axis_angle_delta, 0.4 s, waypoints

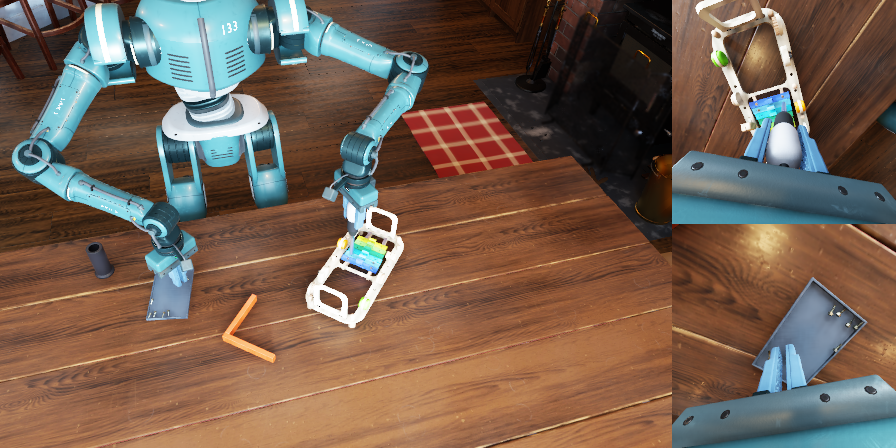R 441 -158 32, 0 0 -100, 60 -80 0, 7. L 470 271 169, 0 0 -100, -95 -31 0, 34. Base. Camera 1309 -23 1074, -66 20 -72, 26 96 2

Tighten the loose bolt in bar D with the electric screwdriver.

right gripper: 0.9
left position: 0.0 -0.1 0.0; gripper: 0.0
base: 0.0 0.0 0.0
